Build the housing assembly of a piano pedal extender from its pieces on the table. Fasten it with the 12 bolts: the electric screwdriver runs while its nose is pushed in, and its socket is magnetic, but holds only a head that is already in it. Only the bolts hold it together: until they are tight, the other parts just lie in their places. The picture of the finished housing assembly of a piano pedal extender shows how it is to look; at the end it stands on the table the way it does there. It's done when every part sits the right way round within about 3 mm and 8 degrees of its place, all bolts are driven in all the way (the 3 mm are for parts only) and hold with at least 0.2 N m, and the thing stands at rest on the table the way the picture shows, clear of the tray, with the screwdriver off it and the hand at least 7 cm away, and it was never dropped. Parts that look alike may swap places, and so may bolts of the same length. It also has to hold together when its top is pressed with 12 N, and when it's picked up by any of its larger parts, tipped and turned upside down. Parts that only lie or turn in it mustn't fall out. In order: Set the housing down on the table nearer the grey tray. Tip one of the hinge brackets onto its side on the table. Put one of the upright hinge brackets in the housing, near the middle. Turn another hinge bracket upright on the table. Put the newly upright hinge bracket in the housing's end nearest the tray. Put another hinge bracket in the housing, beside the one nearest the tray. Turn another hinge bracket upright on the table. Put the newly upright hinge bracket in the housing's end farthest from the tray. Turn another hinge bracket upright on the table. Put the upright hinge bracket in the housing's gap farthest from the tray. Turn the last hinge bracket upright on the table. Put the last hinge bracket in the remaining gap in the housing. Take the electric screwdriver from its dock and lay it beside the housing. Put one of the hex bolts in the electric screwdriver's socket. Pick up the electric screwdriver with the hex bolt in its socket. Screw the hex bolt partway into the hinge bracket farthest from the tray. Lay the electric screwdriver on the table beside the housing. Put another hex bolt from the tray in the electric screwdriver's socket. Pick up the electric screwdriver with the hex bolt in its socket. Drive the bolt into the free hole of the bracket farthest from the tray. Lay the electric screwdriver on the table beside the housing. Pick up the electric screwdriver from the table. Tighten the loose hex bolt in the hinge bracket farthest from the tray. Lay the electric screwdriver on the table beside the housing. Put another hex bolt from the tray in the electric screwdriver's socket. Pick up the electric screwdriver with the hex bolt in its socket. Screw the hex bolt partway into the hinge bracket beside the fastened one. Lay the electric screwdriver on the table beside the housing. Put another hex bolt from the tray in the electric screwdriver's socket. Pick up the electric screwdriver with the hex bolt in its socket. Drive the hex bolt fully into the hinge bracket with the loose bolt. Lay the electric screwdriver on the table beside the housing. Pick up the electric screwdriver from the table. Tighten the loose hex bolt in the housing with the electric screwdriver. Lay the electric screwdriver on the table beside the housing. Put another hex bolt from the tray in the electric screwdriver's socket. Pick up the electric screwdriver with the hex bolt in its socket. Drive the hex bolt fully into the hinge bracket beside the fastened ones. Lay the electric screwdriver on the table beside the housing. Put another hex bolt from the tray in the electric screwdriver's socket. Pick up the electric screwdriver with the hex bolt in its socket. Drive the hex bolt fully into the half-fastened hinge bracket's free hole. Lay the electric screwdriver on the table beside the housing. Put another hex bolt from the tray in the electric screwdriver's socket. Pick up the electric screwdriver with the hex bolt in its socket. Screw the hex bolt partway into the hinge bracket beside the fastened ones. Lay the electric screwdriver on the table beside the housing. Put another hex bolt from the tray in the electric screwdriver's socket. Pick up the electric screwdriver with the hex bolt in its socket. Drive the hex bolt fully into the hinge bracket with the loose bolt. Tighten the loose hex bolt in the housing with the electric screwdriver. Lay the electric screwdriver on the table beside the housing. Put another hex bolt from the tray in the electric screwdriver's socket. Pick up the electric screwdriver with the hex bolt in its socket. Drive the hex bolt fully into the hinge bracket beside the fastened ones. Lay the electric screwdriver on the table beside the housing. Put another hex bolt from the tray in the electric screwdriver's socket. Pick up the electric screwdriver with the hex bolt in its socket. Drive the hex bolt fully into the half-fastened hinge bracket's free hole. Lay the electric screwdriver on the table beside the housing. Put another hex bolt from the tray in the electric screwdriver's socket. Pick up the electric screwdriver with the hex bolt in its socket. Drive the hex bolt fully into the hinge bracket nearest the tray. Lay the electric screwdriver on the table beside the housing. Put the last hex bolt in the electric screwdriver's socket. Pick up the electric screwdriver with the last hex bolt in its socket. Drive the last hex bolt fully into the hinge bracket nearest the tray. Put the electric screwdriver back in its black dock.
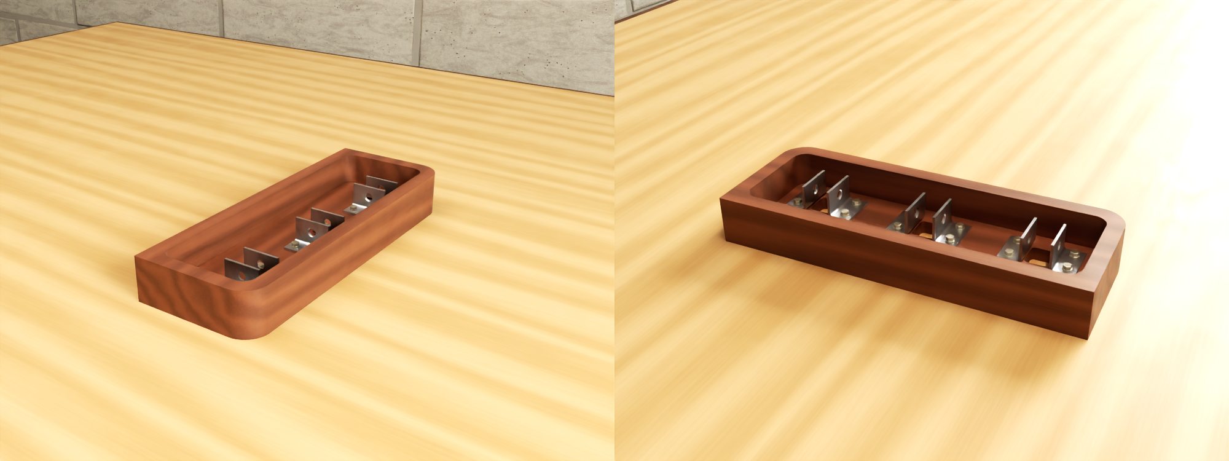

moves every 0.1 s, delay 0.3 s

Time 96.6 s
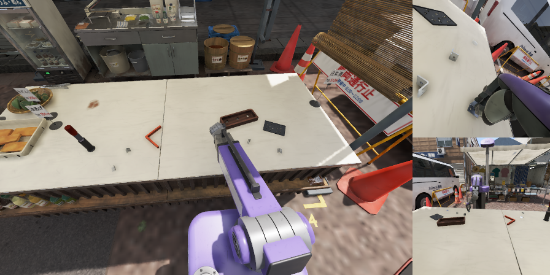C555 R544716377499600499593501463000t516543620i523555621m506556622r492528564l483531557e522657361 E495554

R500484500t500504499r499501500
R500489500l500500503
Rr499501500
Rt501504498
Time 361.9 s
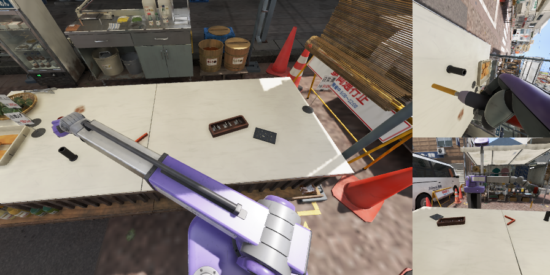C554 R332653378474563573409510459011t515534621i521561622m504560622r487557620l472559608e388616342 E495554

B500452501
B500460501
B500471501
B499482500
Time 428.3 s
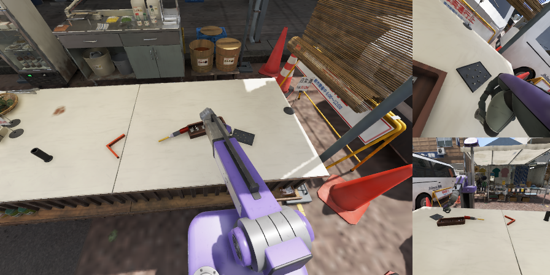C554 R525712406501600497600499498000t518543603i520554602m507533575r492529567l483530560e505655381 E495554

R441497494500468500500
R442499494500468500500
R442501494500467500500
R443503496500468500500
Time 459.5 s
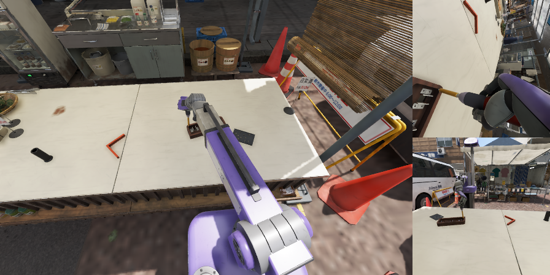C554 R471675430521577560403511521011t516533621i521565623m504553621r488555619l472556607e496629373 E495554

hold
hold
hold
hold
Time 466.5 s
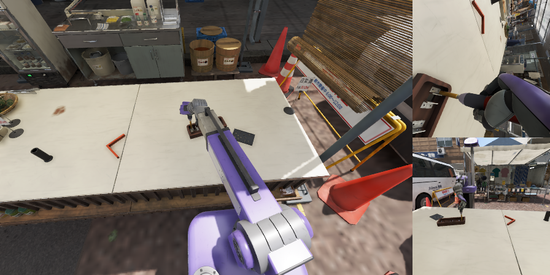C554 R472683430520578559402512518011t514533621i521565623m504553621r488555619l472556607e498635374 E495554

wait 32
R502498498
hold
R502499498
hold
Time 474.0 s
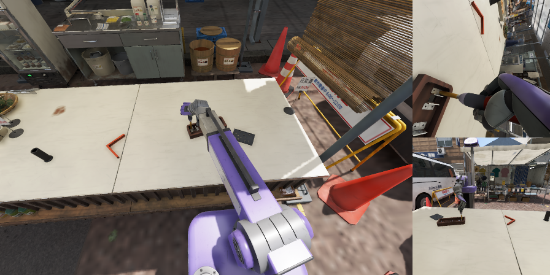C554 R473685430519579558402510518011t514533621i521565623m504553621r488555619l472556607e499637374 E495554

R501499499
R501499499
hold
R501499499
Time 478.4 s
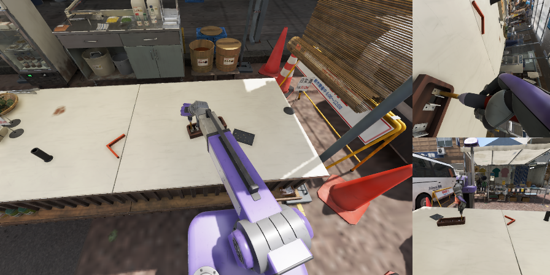C554 R472687430519579559402510518007t512535621i522565623m504550620r488553619l472555607e499638375 E495554

hold
R501500499
R501499499t507529485l500501500
hold
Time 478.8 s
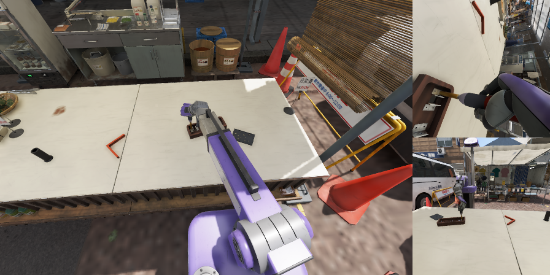C554 R472687430519579559402510518007t512535621i522565623m504550620r488553619l472555607e499638375 E495554

R501499500
hold
hold
hold
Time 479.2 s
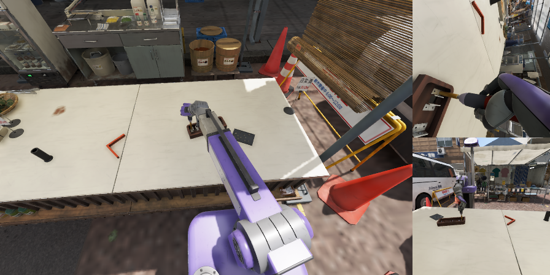C554 R472686430519579559402510518007t512535621i522565623m504550620r488553619l472555607e499638374 E495554

hold
hold
hold
hold
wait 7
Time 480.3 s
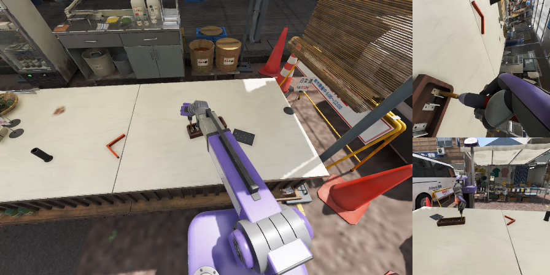C554 R472686430519579559402510518007t513535621i522565623m504550620r488553619l472555607e499638375 E495554

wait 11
Rt506527487i498479494m501498499
Rt505523489i498482495m501499499
Rt505520492i499484496m501500500
Rt505518492i500485496
R501500500t504517493i500486496
R497500502498500497500t504516494i499487497m499500500
R492500503497500493500i499488497
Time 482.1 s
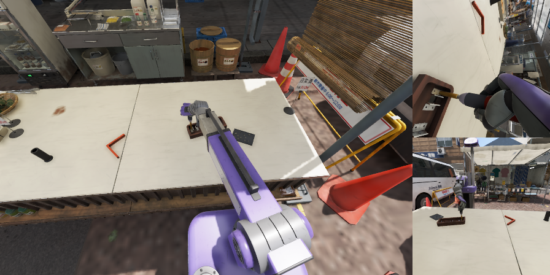C554 R472686430519579558402510518008t513535621i521565623m505551620r488553619l472555607e499638375 E495554

R486501505495500489500t504515495
R482502507494500486500t504514495
R480503509493500484500i500489498
R480504509492500483500m501501501
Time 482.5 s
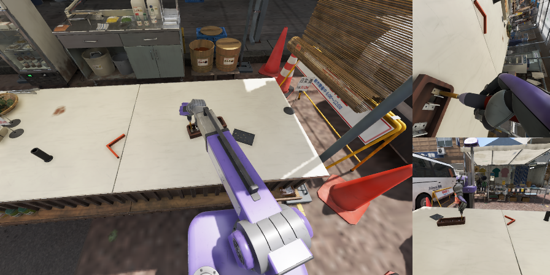C554 R470686431523579557403516517008t513535621i521565623m504552621r488553619l472555607e496637376 E495554

R481505508493500483500t503514495
R483506507493500484500
R487505505495500488500
R492503503496500492500
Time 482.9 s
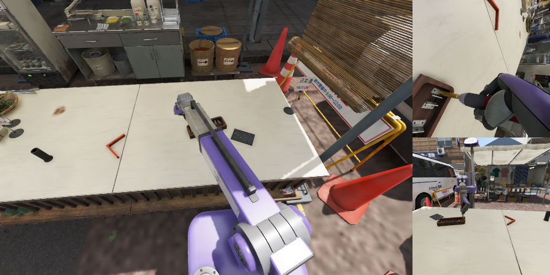C554 R464688434540578549408537515009t513534621i521564623m504552621r488553619l472555607e482634384 E495554

R497500501
R500497500
R501493499
R501488499
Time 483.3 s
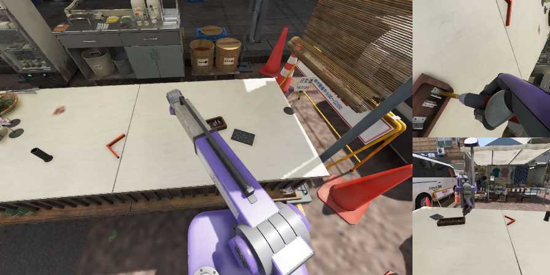C554 R459689435551574545415551512009t512534621i521564623m505553622r488553619l472555607e469634390 E495554

R500484498
R499482498i499490498
R495482497
R490484496
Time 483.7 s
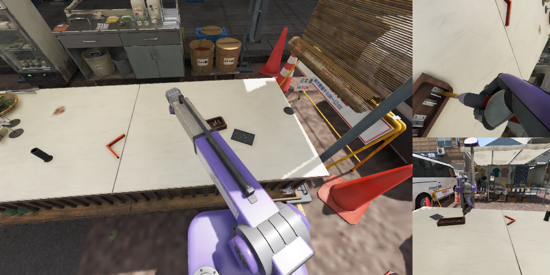C554 R459687435551574544415552512009t513534621i522564623m505553622r488553619l472555607e468632391 E495554

R491489496
Rt502514495
hold
R501498499
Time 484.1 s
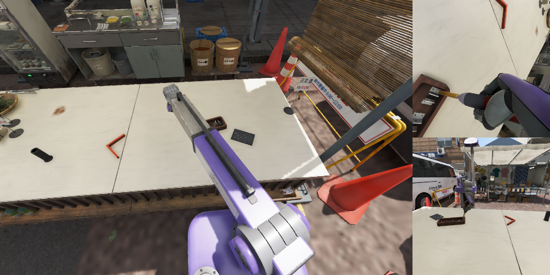C554 R456681434551574544415552512009t513534621i521564623m505553622r488553619l472555607e467627390 E495554

hold
hold
hold
hold
hold
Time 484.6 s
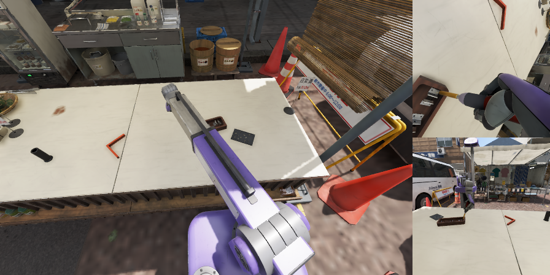C554 R456681434551574544415552512009t513534621i521564623m505553622r488553619l472555607e466627390 E495554

Rt502514495
hold
hold
hold
Rt501514495i500490498
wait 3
Rt503514495
hold
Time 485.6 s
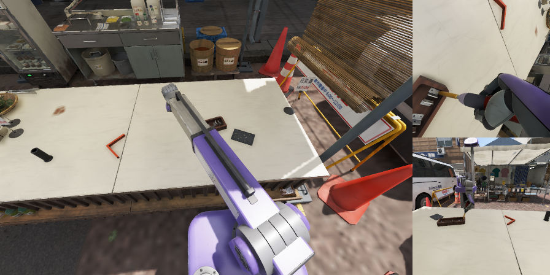C554 R456681434551574544415552512009t512534621i522564623m505553622r488553619l472555607e466627390 E495554

hold
hold
hold
hold
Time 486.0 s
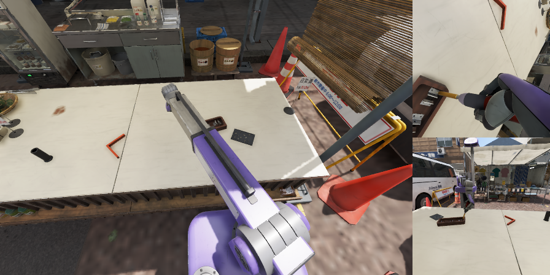C554 R456681434551574544415552512009t512534621i522564623m505553622r488553619l472555607e466627390 E495554

hold
hold
hold
hold
Rt502515495
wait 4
Rt503515494
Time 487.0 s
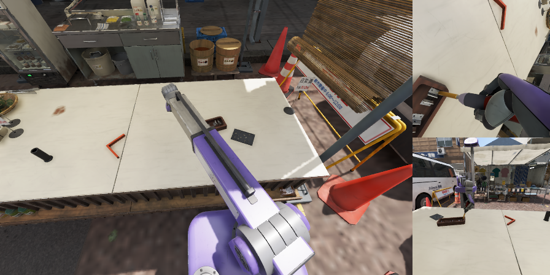C554 R456681434551574544415552512009t512535621i522564623m505553622r488553619l472555607e466627390 E495554

hold
hold
hold
Rt503514495
hold
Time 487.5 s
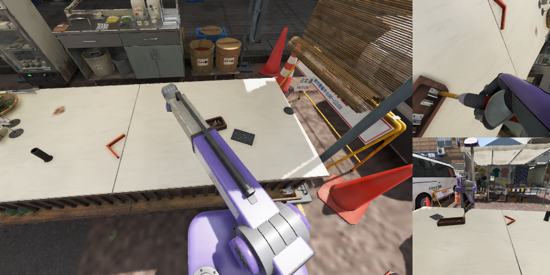C554 R456681434551574544415552512009t512535621i522564623m505553622r488553619l472555607e466627390 E495554

hold
Rt503515494
hold
hold
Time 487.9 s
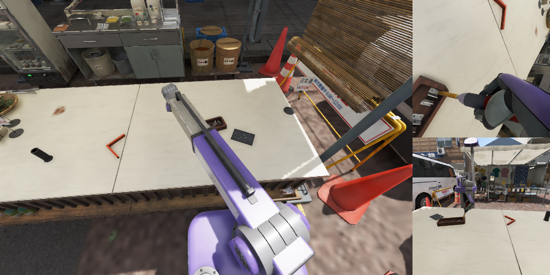C554 R456681434551574544415552512009t512535621i522564623m505553622r488553619l472555607e466627390 E495554

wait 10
R500497499499501500500
R496495501496504503500
R492493503492507505500
R491492505489510508500
R492493507488512510500
R495496507488513511500t504515494
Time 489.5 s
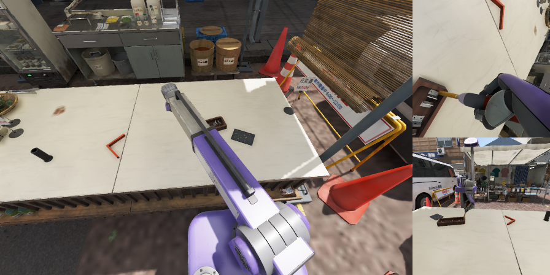C554 R455680434551576541415551513009t512535621i522564623m505553622r488553619l472555607e465626391 E495554

R498499507488513512500
R501501506488513512500
R504502504489513513500
R505503503489512514500
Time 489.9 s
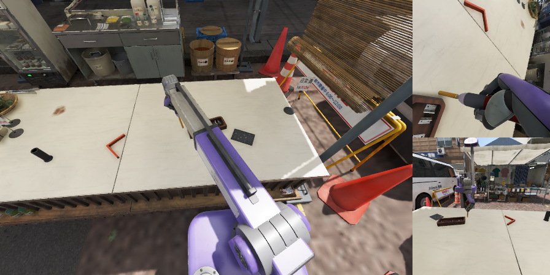C554 R451679436546587520411542519009t513535621i522564623m505553622r488553619l472555607e465623400 E495554

R506504502490512514500
R507505500491513514500
R508506499491513514500
R509507496492513515500
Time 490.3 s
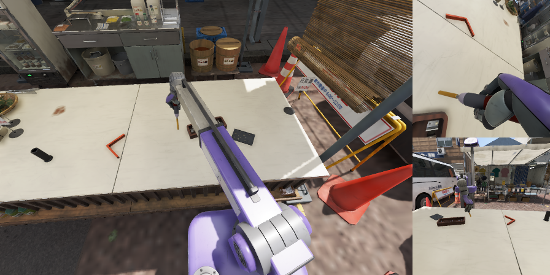C554 R452681437532595500409530528009t513535621i522564623m505553622r488553619l472555607e471623409 E495554

R509508495492512515500
R508510492493513515500t503515494
R508511491494513516500
R507512489495513516500
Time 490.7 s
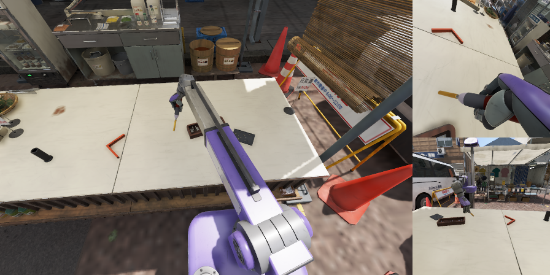C554 R454684437513598485411518541009t513535621i522564623m505553622r488553619l472555607e481628412 E495554

R507514488495512516500
R505514486495512516500
R504516484496512516500
R503517481497513517500
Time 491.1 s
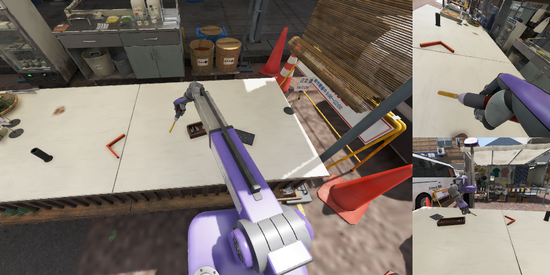C554 R455689433490597477416504555009t513535621i522564623m505553622r488553619l472555607e492636408 E495554

R501519479498513517500
R500521478498513517500i499491498
R497522477499512516500
R493525476500512516500
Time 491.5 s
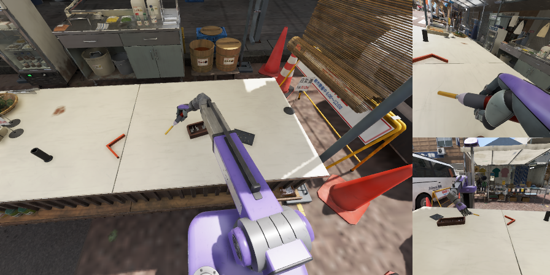C554 R455696427465591476427490568008t512535621i522564623m505553622r488553619l472555607e500648400 E495554

R490526476500511515500
R492525481500509511500
R495520488500505507500
R498511494t505515494
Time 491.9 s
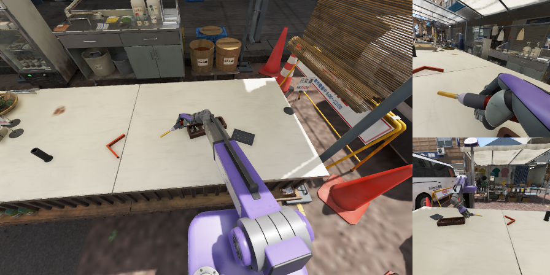C554 R452705419444581482442477578008t512535621i522564623m505553622r488553619l472555607e505662387 E495554

R500504498500501501500
hold
hold
hold
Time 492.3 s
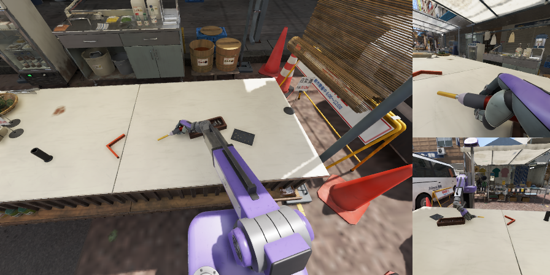C554 R450712415436575486450472582008t512535621i522564623m505553622r488553619l472555607e504674379 E495554

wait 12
R501499499
R502503498500502499500
R502508497499505498500
R502509497
R501508498
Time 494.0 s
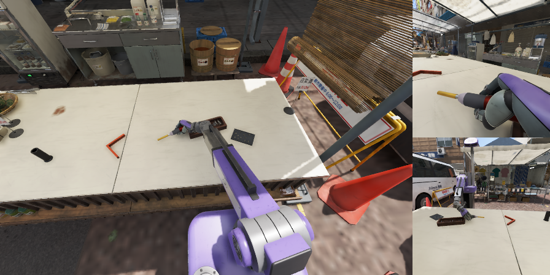C554 R450712415436576487450472582008t512535621i522564623m505553622r488553619l472555607e504674379 E495554

R501506499
R501505499t504511496i499493499
Rt501504499i500498500
Rt500499500i500501500
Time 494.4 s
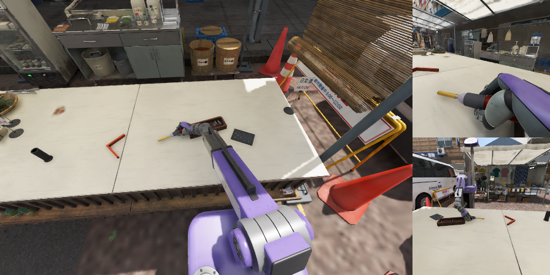C554 R450716415437577489453474585008t512535621i522564623m505553622r488553619l472555607e503676376 E495554

Rm500501500r500501500l500501500
Ri500501500m500502500r500502500l500502500
Rt501500499i500501500
Rt501499499i500502500m500503500r500503500l500503500
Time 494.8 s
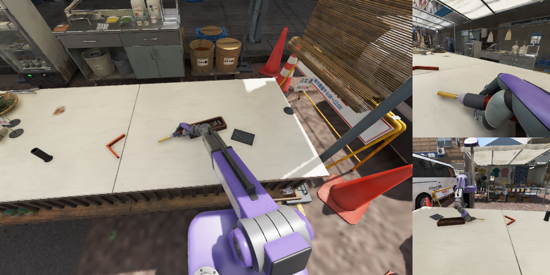C554 R450718415437577489453474585011t512533621i522565623m505553622r488553619l472555607e503678377 E495554

Ri500502500m500502500r500502500
Ri500501500
hold
Rt501499500m500501500r500501500l500501500
Rt502494501i500504500m500508501r500508500l502503500
